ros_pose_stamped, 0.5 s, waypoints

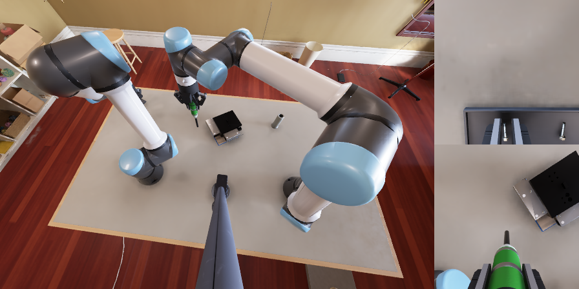R 318 168 323, 3 0 -100, 0 -100 0, 31. L 537 650 38, 1 0 -100, -92 40 -1, 10. Camera -100 7 842, 42 5 -91, 12 -99 0
right_pose: {position: {x: 0.3180, y: 0.1680, z: 0.3235}, orientation: {x: -1.000, y: 0.000, z: -0.014, w: 0.002}}
right_gripper: {position: 0.0311}
left_pose: {position: {x: 0.5368, y: 0.6502, z: 0.0378}, orientation: {x: -0.548, y: 0.837, z: -0.004, w: 0.002}}
left_gripper: {position: 0.0100}

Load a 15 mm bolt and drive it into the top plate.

right_pose: {position: {x: 0.3180, y: 0.1683, z: 0.3244}, orientation: {x: -1.000, y: -0.001, z: -0.016, w: -0.001}}
right_gripper: {position: 0.0003}
left_pose: {position: {x: 0.5381, y: 0.6503, z: 0.0576}, orientation: {x: -0.553, y: 0.833, z: -0.002, w: 0.002}}
